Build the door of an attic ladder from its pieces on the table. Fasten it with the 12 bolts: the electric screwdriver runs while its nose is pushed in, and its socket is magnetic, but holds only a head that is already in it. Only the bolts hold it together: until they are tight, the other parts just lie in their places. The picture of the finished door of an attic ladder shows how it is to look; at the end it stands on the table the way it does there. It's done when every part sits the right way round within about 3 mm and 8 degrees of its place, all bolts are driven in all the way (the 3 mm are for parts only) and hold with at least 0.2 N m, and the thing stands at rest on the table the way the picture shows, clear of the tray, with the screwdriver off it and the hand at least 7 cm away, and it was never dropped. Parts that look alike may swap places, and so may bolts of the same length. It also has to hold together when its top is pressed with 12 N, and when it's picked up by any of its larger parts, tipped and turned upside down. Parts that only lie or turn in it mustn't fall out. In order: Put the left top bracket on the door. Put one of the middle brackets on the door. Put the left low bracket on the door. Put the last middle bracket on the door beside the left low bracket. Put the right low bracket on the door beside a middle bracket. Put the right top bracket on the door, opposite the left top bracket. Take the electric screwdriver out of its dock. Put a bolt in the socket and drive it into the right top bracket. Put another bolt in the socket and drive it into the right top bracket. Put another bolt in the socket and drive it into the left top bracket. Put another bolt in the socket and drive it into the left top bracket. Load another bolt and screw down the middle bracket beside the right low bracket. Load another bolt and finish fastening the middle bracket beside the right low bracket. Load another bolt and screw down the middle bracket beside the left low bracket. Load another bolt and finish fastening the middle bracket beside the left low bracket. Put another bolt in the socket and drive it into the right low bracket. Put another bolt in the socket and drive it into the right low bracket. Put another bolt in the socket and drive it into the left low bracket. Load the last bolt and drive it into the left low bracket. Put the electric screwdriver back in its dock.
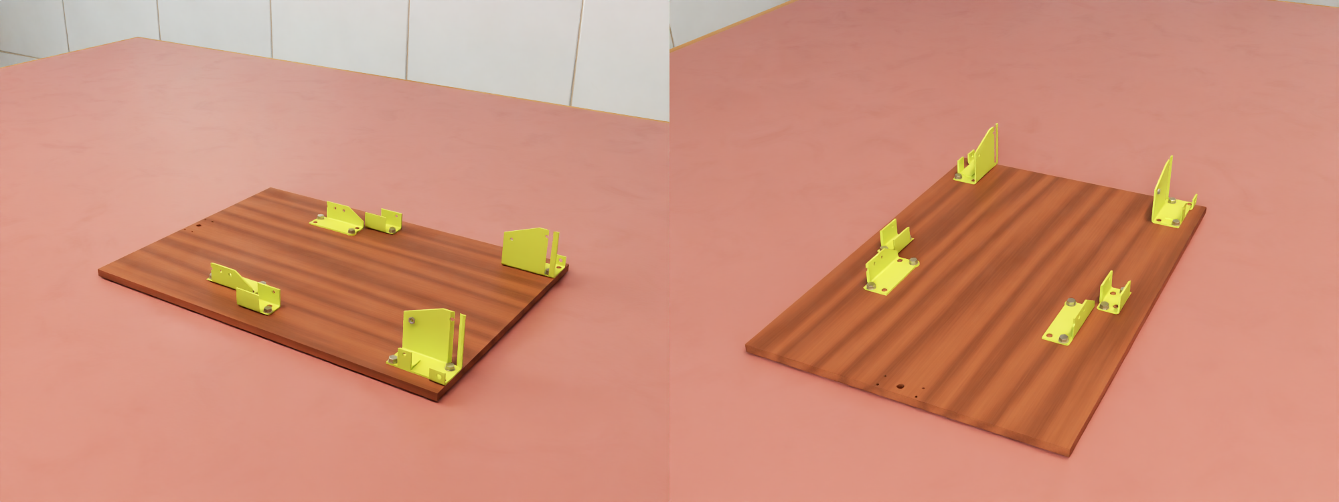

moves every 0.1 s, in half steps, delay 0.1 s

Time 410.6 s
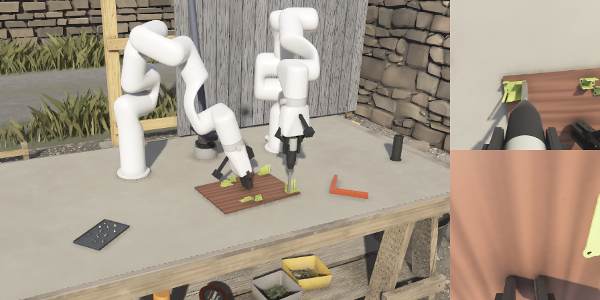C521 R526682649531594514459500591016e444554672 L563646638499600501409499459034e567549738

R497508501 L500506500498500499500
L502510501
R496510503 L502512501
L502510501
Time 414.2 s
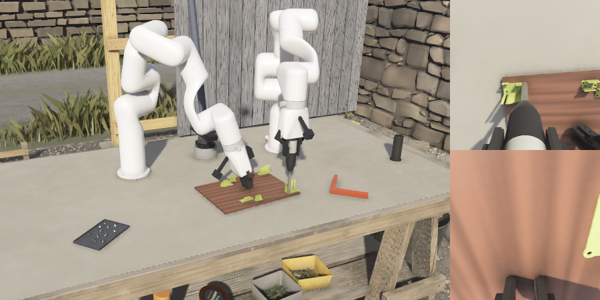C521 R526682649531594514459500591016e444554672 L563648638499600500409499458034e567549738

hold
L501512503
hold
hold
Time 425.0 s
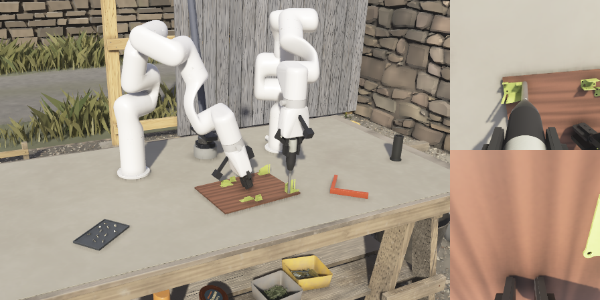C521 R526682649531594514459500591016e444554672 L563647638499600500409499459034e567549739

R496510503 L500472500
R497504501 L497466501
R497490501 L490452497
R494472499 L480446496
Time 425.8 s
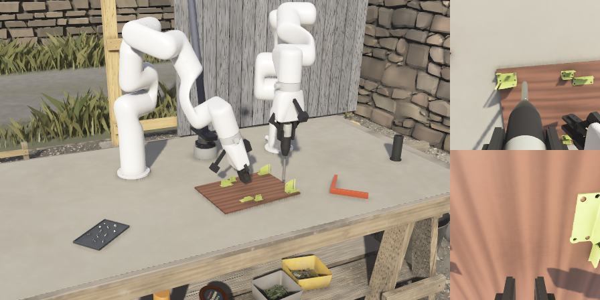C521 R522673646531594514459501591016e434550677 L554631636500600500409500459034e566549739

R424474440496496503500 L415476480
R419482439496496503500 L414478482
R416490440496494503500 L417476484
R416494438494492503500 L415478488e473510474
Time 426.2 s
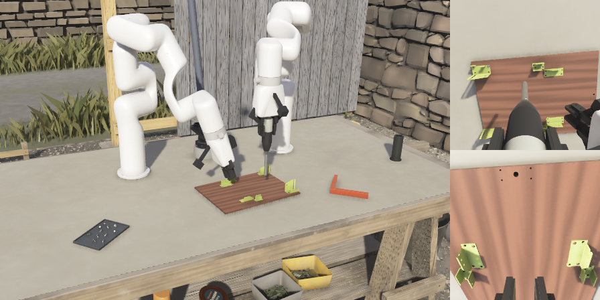C521 R506668634530595511456503590016e424548681 L536626632500600500409500458034e563551734

R415500435493492505500 L421480491
R414500432492492507500 L427482492
R413500434492490507500 L447484493
R412500431489488508500 L462488495
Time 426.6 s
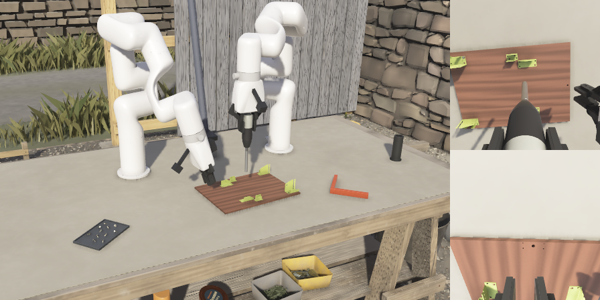C521 R488667621526596508450506586016e420548682 L521622630500600500409500459034e558552729

R411502433487486507500 L483494498
R415502435486484508500
R410502432485484510500
R411502433484482512500
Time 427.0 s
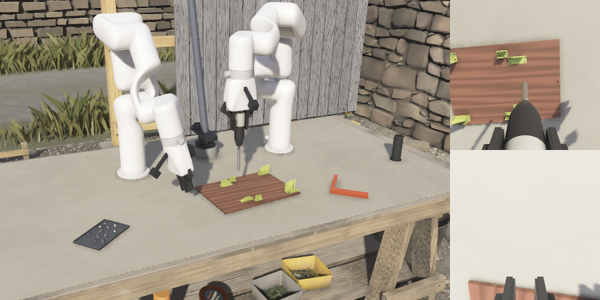C521 R470668607520598501441511580016e418548681 L517622629500600500409500459034e557553728

R415502435483480514500
R415500430482478515500
R414500432482478515500
R411500433481476517500
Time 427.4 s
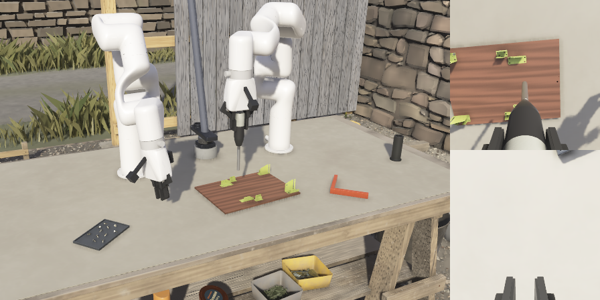C521 R452668593512599492428514568016e418548678 L517622629499600500409500459034e557553728

R415500435480474519500
R418502437482474520500
R414510437481474522500
R419518439483474523500
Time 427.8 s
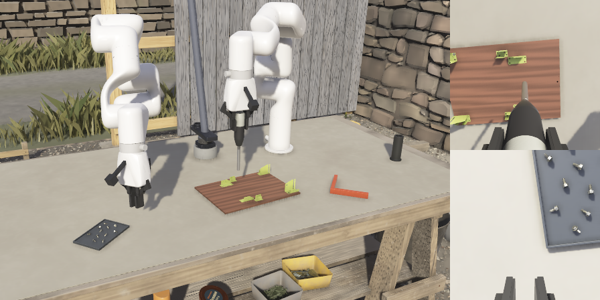C521 R433668579501598481415511552016e419549672 L517622629499600500409500459034e557553728

R423528441484476521500
R434534450487478520500
R450538463490484515500e522520444
R469538474492490510500
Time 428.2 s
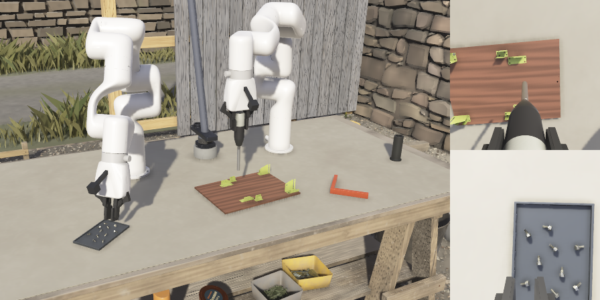C521 R418674568491595470407502536016e422552661 L517622629499600500409500459034e557553729

R485532485495494504500
R498520492
R502510496
hold
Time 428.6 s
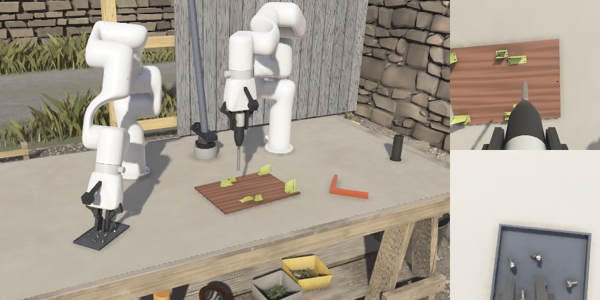C521 R415680565489594468405500533016e424554655 L517622629499600500409500459034e557553728

R500500500
hold
hold
hold
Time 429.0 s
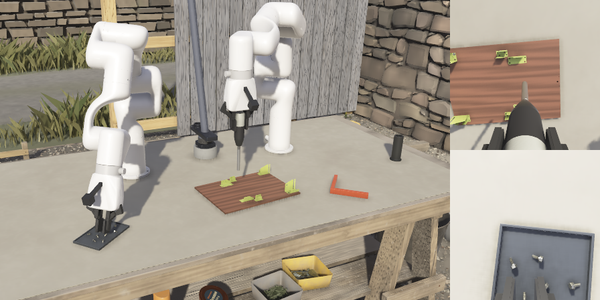C521 R415680565489594467406501533016e425554655 L517622629499600500409500459034e557553728

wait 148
R500500500499500502493
R500506500
R502512501
R500514500
R501510498
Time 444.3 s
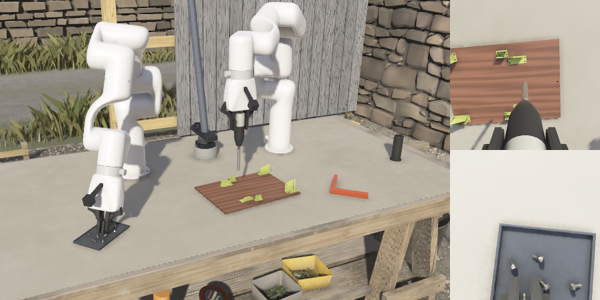C521 R415682565489594467406500533008e426555654 L517622629499600500409500459034e557553728

R497508496
R497506496
R498506499
R500504500
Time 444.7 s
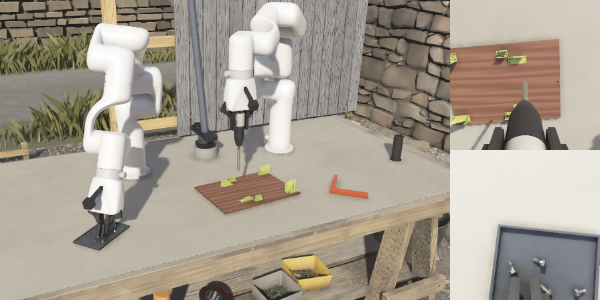C521 R415683565488594467406500533008e426556652 L517622629499600500409500459034e557553728

R500504500
hold
R500502500
R500502500500500500495
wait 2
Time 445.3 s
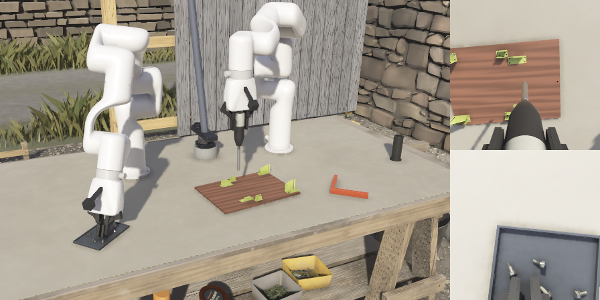C521 R415684565489594467406500533007e426556652 L517622629499600500409500459034e557553728

hold
R502496501
hold
R500502500
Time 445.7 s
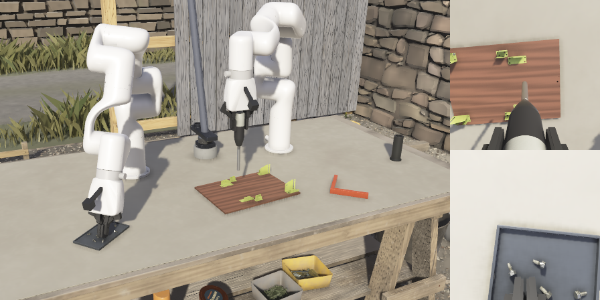C521 R415684565489594467405500533002e426556652 L517622629499600500409500459034e557553728

R498506499
hold
hold
hold
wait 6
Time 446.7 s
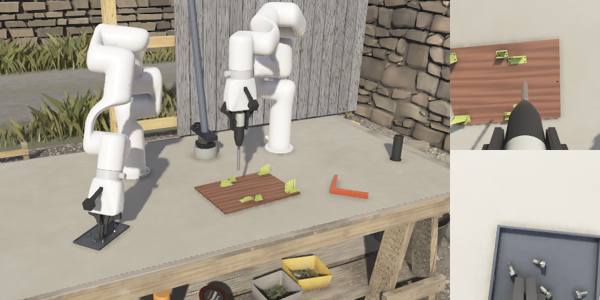C521 R415684565488594467406500533002e426556652 L517622629499600500409500459034e557553728

hold
R500500500
R500498500
hold
R500492500
R500484500
R503472499501502498500
R512464502503504495500
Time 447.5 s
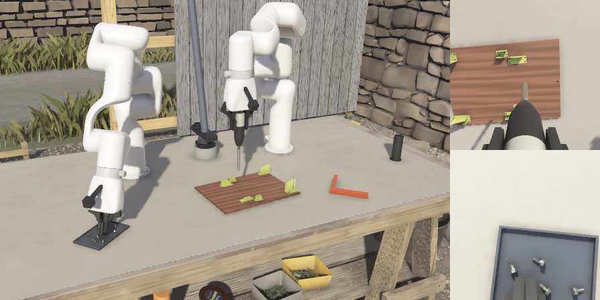C521 R415681565489594467406500533002e425555654 L517622629499600500409500459034e557553728

R530454503506506489500
R550452509509508484500
R570454514513510477500
R582466518515514472500
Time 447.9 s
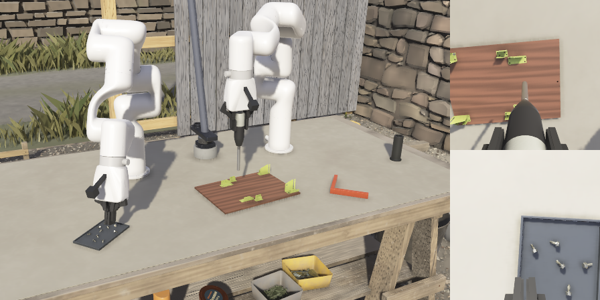C521 R424671567497596473408509539002e422551663 L517622629499600500409500459034e557553728

R593478522519516469500
R598490525519518469500
R602496527522518469500
R600498530525518468500
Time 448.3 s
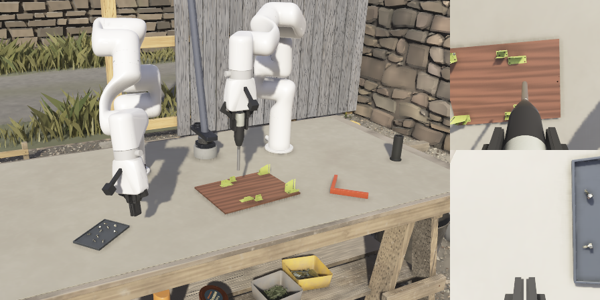C521 R444669572516598485417522552002e423551665 L517622629500600500409500459034e557553728

R602496535527518467500
R600496542529520468500
R600494546529520468500
R598494550530520471500
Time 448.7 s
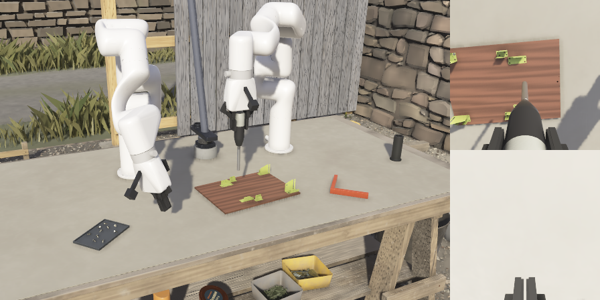C521 R465667580537593500431527568002e425551664 L517622629499600500409500459034e557553728

R595496555532518472500
R589496558533516473500
R585490561535516474500
R581486561534514475500
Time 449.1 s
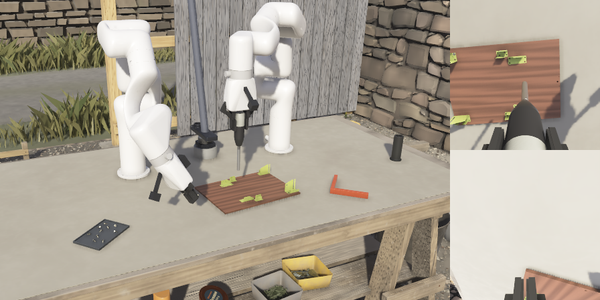C521 R484666591555582515446521581002e427552662 L517622629499600500409500459034e557553728

R581488565533512477500
R577496568535512478500
R571506566534512480500
R566512562530510482500
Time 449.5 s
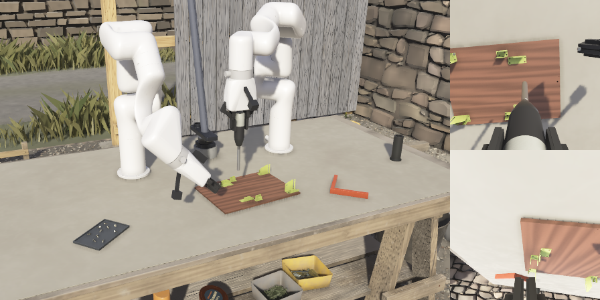C521 R501665605569567528456508589002e429553661 L517622629499600500409500459034e557553728

R562514557523506487500
R551510549514504492500
R537506536507502495500
R524500522
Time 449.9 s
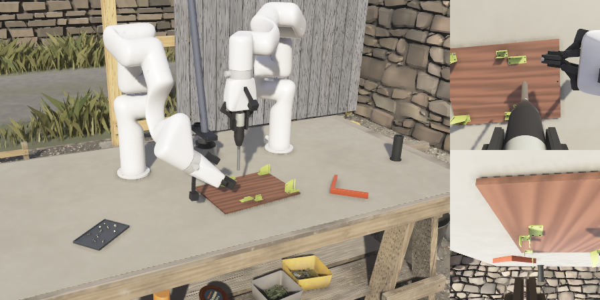C521 R512667615574558533459500591002e432554659 L517622629499600500409500459034e557553728

R515498510
R506498506
hold
hold
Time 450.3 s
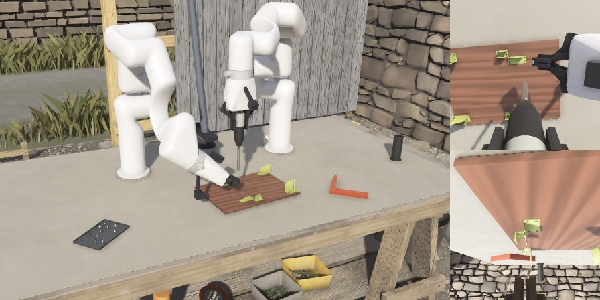C521 R514666617574558533459500591002e433554659 L517622629499600500409500459034e557553728

hold
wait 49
R501500507 L500498500500492500500
R500498516 L500498500500484500500
R501498530 L500500500500480500500
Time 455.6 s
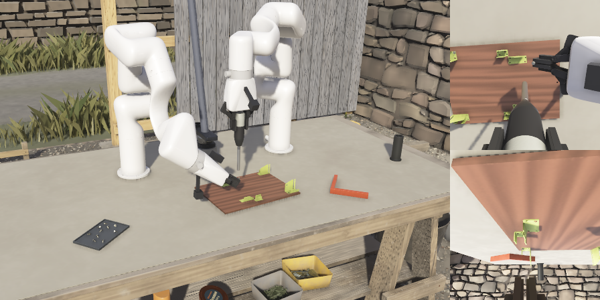C521 R514666618574558533459500591002e432554660 L517622629499600500411500454034e557553728

R498496540 L500500500500480500500
R498494540 L500498500500486500500
R497494530
R500496521
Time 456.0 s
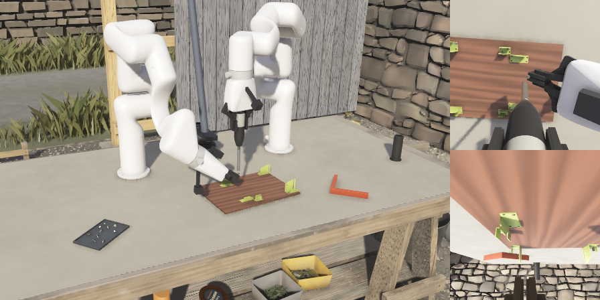C521 R513665626574558533459500591002e431552665 L517622629499600500416500445034e557553728

R500498512
R500498504
hold
hold
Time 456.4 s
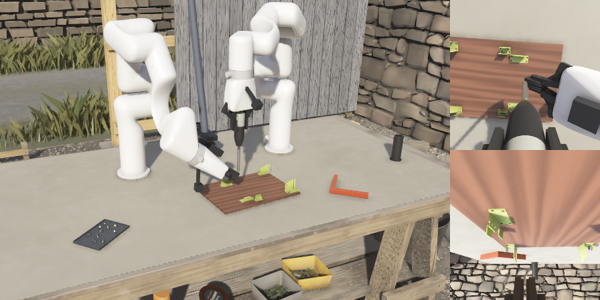C521 R513665627574558533459500591002e430551666 L517622629499600500416500445034e557553728

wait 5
R500498500
R500496500
R500494500
hold
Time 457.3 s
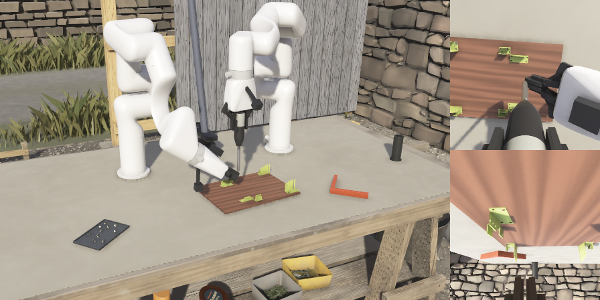C521 R513664627574558533459500591002e430551667 L517622629499600500416500445034e557553728

R500496500
R500494500
hold
R500498500
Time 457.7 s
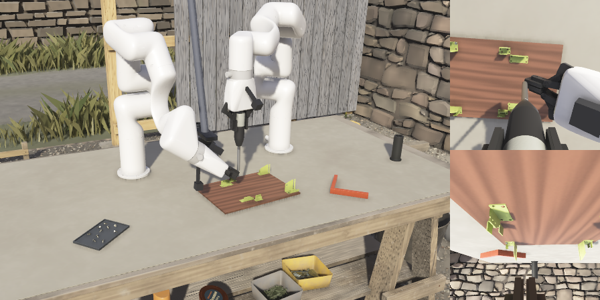C521 R513663627574558533459500591002e430551667 L517622629499600500416499445034e557553729

L500500500
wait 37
R500500500500500500514
R500500500500500500510
hold
hold
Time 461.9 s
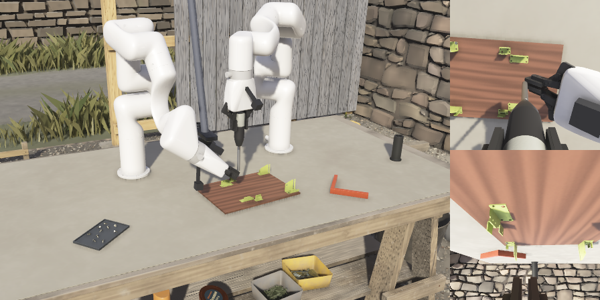C521 R513663627574559533459500591015e430551667 L517622629500600500416500445034e557553728

hold
R496500500
R490498497
R487496495
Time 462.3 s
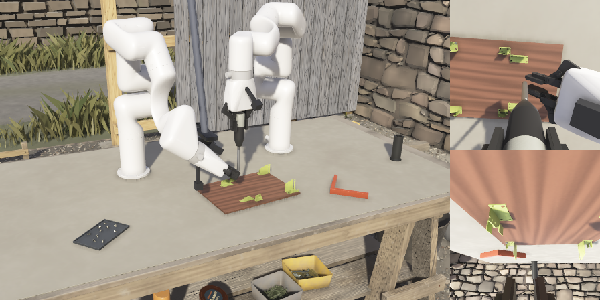C521 R513663627574558533459500591016e429551668 L517622629499600500416500445034e557553728

R485496494
R489498496 L503498499
R491500495 L507498499
L521500503500502500500
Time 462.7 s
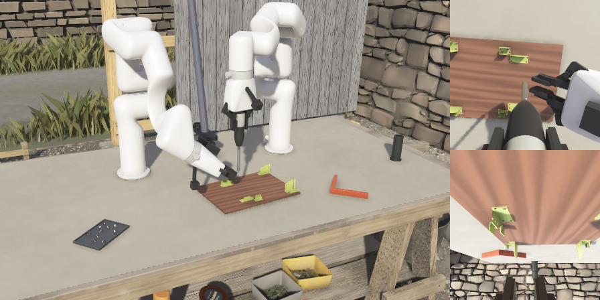C521 R510663626574559533459500591016e429550668 L518622629499600500416500445034e557553729

R501500503499500502500 L537502507
R511502513498500508500 L560504511500504500500
R520506525494500515500 L579506514500506500500
R533512539490500522500 L592508519500508500500
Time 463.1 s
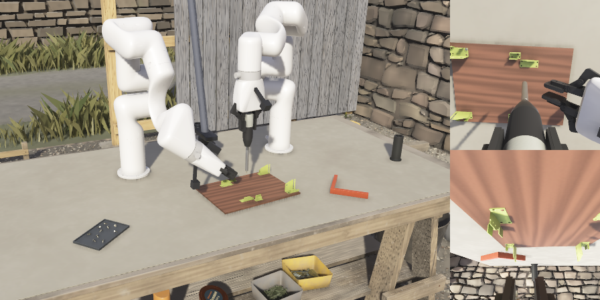C521 R512663628571563532459500591016e429550670 L529623631500600500415500448034e561551733

R543516551486500529500 L593510522502508501500
R551518560483500534500 L594512524500508500500
R551518560482500536500 L593512526500508500500
R553518561482500536500 L590510531500508500500
